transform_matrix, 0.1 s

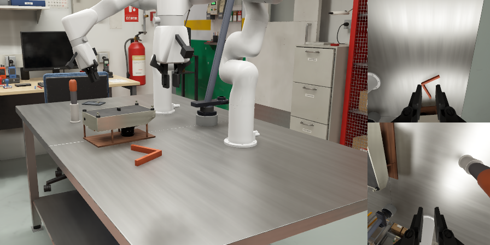R 439 -273 218, -30 17 -94, 28 -93 -25, 21. L 441 481 290, 0 0 -100, 100 0 0, 25. Camera 983 1499 439, -48 -84 -23, -87 50 0
right matrix: 0.913 0.279 -0.299 0.439 0.338 -0.926 0.167 -0.273 -0.230 -0.253 -0.940 0.218; gripper: 0.021
left matrix: 0.002 1.000 0.002 0.441 1.000 -0.002 0.002 0.481 0.002 0.002 -1.000 0.290; gripper: 0.025

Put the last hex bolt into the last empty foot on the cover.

right matrix: 0.854 0.434 -0.287 0.439 0.486 -0.862 0.145 -0.325 -0.184 -0.263 -0.947 0.215
left matrix: 0.001 1.000 0.000 0.441 1.000 -0.001 0.002 0.481 0.002 0.000 -1.000 0.290
